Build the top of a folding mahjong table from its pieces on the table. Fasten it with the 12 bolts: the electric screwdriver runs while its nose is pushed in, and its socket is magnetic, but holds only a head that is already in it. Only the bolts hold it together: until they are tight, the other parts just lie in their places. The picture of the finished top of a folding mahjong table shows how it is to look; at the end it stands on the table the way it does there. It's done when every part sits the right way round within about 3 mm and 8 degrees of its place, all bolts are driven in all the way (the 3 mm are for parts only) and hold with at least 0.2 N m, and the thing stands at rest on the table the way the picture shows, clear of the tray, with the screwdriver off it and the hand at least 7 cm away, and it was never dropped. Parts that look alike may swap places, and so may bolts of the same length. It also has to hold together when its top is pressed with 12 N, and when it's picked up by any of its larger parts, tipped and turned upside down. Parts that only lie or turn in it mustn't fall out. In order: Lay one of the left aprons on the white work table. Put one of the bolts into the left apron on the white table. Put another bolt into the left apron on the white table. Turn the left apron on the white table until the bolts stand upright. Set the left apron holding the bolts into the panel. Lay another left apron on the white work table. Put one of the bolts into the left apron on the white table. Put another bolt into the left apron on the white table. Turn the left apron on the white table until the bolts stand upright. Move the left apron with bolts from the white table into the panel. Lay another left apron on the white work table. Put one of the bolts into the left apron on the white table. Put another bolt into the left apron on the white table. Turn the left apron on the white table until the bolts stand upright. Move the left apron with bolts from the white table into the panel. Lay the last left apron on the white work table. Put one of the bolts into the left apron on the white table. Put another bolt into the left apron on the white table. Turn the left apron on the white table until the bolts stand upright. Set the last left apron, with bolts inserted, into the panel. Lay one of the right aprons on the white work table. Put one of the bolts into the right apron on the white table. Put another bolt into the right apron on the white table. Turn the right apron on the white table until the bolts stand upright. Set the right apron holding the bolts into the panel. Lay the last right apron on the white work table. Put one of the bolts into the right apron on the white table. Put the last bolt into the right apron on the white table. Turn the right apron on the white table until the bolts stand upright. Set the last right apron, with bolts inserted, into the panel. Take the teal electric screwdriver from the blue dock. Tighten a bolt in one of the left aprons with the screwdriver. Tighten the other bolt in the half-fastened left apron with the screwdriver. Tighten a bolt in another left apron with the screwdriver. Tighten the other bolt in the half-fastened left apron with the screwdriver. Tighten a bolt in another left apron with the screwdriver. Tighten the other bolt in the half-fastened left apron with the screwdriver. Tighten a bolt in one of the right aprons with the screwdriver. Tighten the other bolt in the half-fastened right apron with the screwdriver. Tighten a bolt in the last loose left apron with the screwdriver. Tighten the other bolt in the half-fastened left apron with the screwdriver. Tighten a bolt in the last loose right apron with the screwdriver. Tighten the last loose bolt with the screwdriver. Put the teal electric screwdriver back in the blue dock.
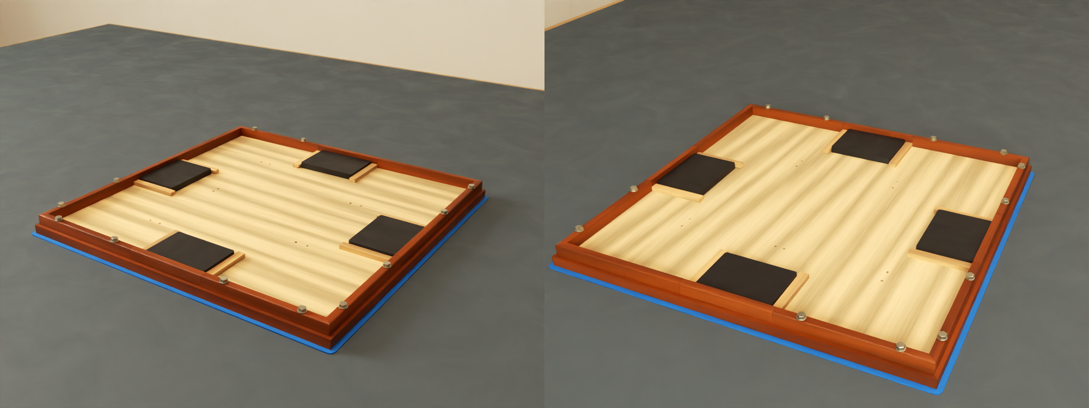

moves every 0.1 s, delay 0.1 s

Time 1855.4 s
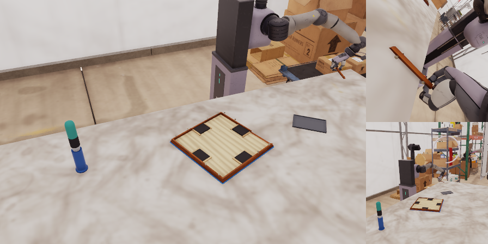C537 R726726680500600501400500496000t515535588i516544589m506537554r492534548e684648691

Rt501507497i501494498r500501499
Ri501494497
hold
Rt500500499i499500499m500499503r500499502
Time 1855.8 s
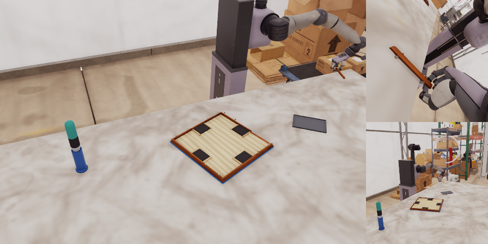C537 R726726680500600501400500496000t515536589i518544590m506538553r492535547e684648691

Rt499492501i497508501m500500505r500499504
Rt499487503i496512502m500498507r500499505
Rm499499506r500499505
Rt500494501m499500504r500499505
